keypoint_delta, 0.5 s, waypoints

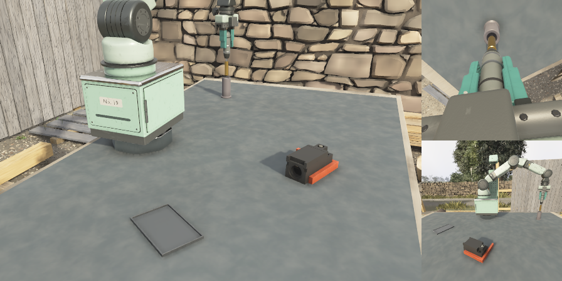R 67 242 1594, 1 100 -1, -73 0 -69, 31. Camera 476, 0 40 92, 100 1 0

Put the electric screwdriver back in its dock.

R501553500493500494507500507
